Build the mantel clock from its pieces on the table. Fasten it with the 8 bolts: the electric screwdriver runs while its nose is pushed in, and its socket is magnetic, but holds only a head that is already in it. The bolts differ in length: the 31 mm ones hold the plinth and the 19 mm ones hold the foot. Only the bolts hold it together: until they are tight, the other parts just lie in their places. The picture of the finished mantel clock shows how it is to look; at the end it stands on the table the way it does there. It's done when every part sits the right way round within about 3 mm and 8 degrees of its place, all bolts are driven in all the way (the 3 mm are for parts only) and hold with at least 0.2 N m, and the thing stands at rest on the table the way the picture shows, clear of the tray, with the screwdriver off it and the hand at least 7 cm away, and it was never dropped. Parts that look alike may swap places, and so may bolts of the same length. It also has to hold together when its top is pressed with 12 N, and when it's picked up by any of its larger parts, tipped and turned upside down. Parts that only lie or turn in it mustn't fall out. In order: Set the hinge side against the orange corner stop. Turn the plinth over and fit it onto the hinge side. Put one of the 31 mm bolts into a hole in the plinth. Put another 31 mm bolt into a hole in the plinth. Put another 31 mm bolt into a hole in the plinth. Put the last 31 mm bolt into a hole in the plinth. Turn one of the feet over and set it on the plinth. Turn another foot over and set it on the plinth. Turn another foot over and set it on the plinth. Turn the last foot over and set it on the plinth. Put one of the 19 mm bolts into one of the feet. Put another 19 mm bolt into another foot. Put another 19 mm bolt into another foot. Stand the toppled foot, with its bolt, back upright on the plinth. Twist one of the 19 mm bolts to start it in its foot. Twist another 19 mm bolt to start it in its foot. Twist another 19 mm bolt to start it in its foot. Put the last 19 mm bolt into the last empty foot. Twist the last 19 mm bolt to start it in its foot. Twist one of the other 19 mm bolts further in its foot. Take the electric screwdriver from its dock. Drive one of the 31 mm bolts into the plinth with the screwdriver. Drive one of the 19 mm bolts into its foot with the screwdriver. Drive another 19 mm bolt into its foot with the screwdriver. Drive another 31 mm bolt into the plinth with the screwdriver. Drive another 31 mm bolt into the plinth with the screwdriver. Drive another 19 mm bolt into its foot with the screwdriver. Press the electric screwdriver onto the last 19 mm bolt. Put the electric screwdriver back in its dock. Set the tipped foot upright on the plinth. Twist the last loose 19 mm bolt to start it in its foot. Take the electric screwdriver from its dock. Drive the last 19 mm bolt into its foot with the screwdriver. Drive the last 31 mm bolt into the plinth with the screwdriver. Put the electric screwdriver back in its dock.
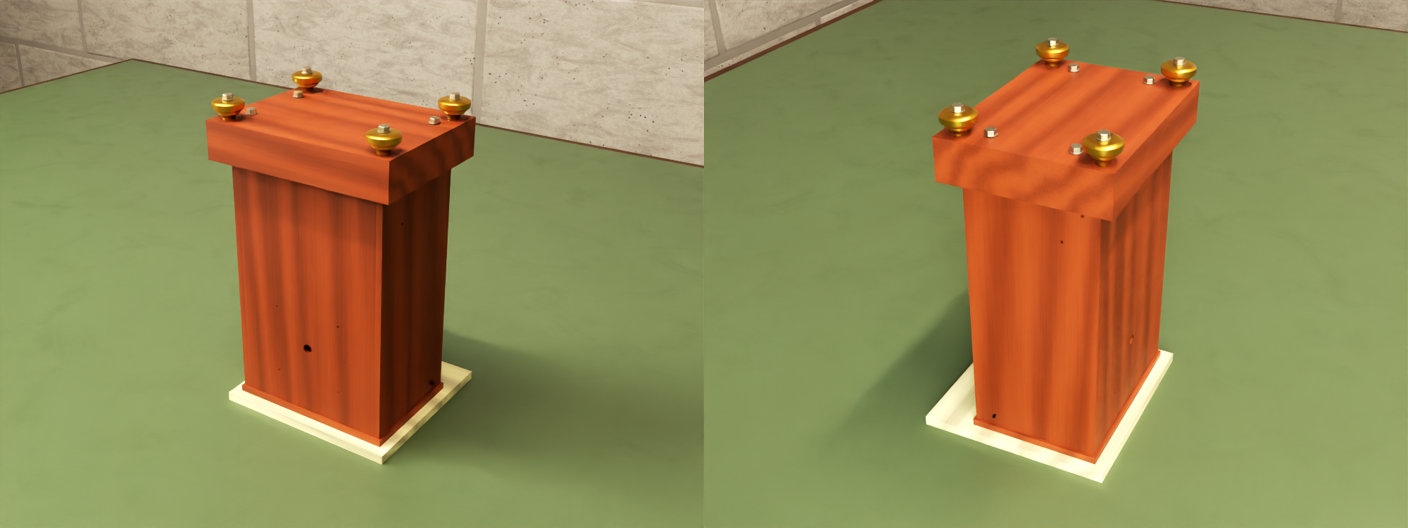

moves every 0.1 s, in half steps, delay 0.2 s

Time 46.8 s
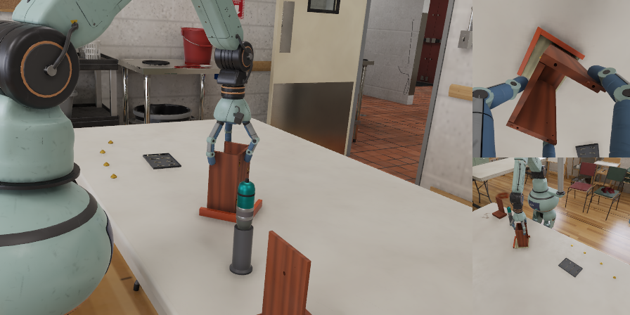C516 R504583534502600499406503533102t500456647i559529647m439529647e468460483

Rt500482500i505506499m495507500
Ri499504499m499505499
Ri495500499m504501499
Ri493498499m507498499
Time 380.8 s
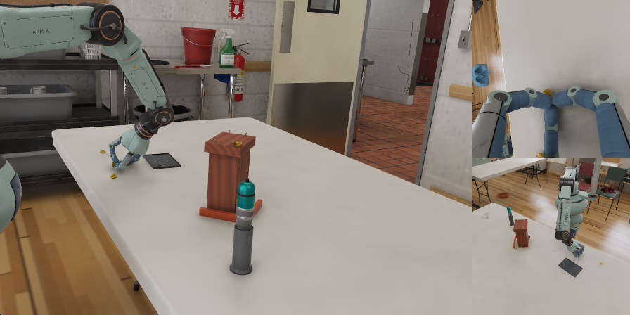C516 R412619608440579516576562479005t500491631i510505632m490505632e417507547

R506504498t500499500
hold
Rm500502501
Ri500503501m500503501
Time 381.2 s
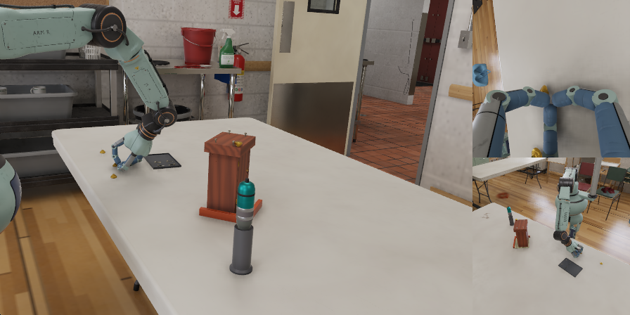C516 R414620607441579516576562479006t500489633i510504632m490504632e418508546

R500502500499500503500
Ri500504501
R500502500500500500500m500503501
R498490501498500494500
R498480501493498490500i500504502m500503502
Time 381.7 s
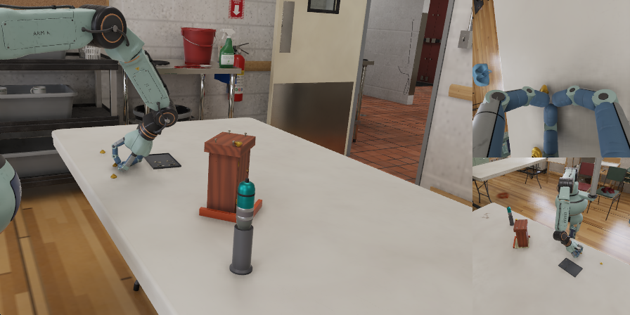C516 R414620607440578516576562479006t500489632i510504632m490505632e418508546

R496482500488498483500i500501501m500500501
R494488501485498476500i500499500m500499500
R493492499485498471500i500498499
R493492499486498467500m500499499
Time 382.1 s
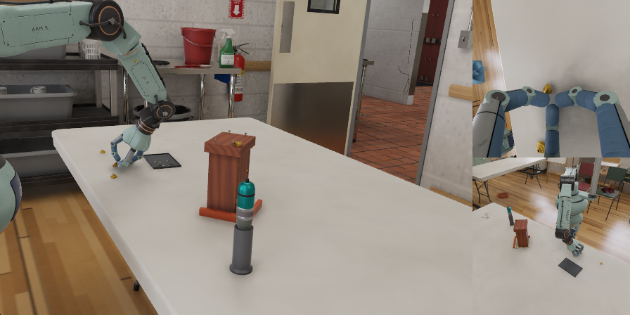C516 R413617607448585510582553476008t500489632i510508634m490507634e413501548

R493494499487498464500
R493494499489500465500
R493492499495500467500
R493492499497498468500
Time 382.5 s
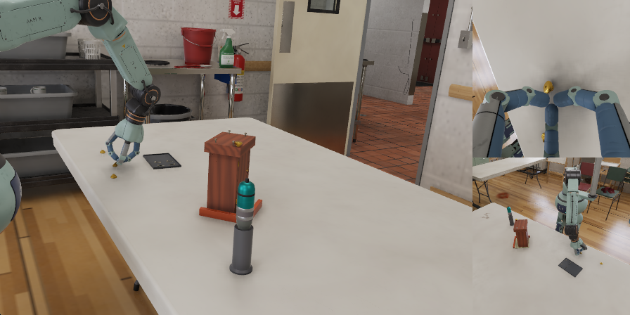C516 R413616606471596501592528473007t500489632i510506633m490506633e405493551

R493494499499498472500
R493494499501498478500
R497496497502498484500
R497498499502500488500
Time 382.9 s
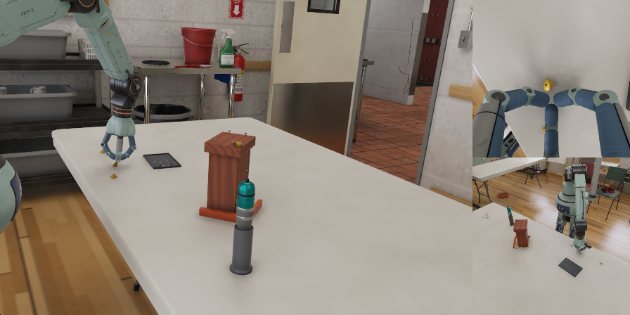C516 R412614606492600499596507473007t500489632i510506633m490506633e397486552

R497500499499500494500
hold
hold
hold
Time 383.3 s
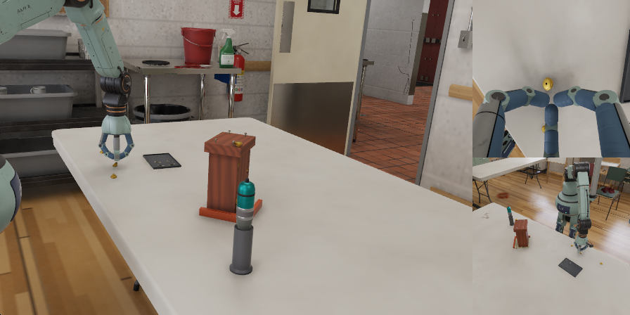C516 R411614606499600499597501474007t500489632i510506633m490506633e395485552

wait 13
R496506506
R493512514501500497500
R493516514
R497516508
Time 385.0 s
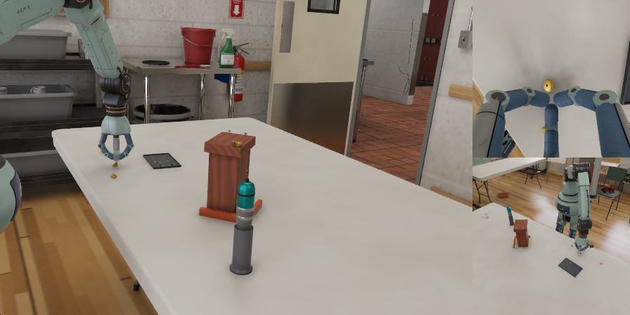C516 R411615607500600500597500474007t500489632i510506633m490506633e395487553

R501512502
R504506498
R506502498
R506502498
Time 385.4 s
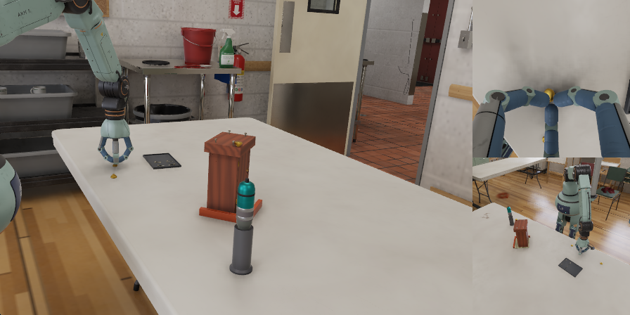C516 R411618608500600500597500474007t500489632i510506633m490506633e395489554

R506502498
R506502498
R506504498
hold
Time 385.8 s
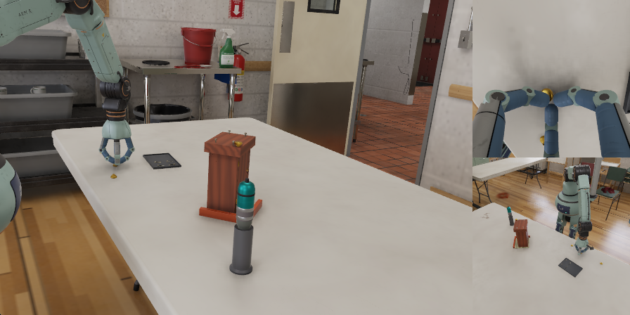C516 R412618607500600500597500474007t500489632i510506633m490506633e395489553

R502500499
hold
R500498500
R500496500t500498500i501500500m498501500
